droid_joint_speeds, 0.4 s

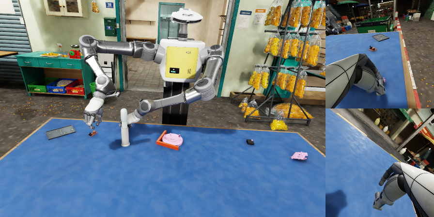R joints 62 89 -94 119 27 -49 92, 601 -460 132, 5 -8 -100, 97 -24 7, 10, tips 17 32 122, 18 70 124, 7 47 80, -11 44 71. L joints 74 -2 -100 83 50 -26 69, 395 -349 8, -40 -19 -90, -48 87 3, 0, tips 19 -44 122, 19 -57 124, 7 -48 72, -11 -45 64. Torso joints 709. Base. Camera 1386 -119 628, -90 0 -43, -2 100 5

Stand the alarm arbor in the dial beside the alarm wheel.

[0.32, 0.04, 0.07, 0.24, 0.33, -0.01, -0.59, 0.96, 0.000, 0.005, -0.001, 0.000, -0.003, 0.001, 0.000, 0.000, 0.002, 0.000, -0.001, 0.001, 0.03, 0.18, 0.05, 0.26, -0.33, -0.16, 0.02, 1.00, 0.000, 0.000, 0.000, 0.000, 0.000, 0.000, 0.000, 0.000, 0.000, 0.000, 0.000, 0.000, 0.000, 0.000, 0.000, 0.000]
